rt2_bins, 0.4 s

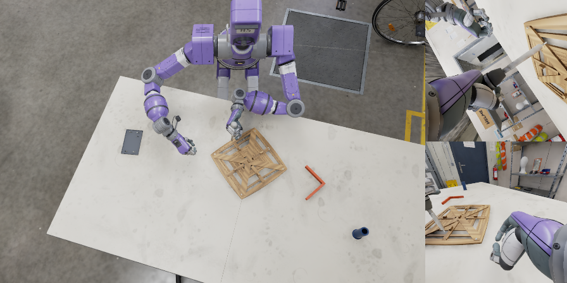R 502 -241 84, -20 54 -82, 94 34 0, 0, tips 17 36 106, 18 58 108, 7 44 74, -10 40 66. L 501 -4 199, 85 52 -5, -52 85 -1, 0, tips 35 -64 102, 20 -38 67, 6 -37 66, -10 -35 60. Base. Camera 1170 -88 1689, -40 -4 -92, -1 100 -3

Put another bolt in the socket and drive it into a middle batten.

0 127 128 128 127 128 128 255 128 128 128 128 128 128 128 128 128 128 128 128 123 132 106 134 135 136 255 128 128 128 127 129 127 128 128 128 128 128 128 128 128 128
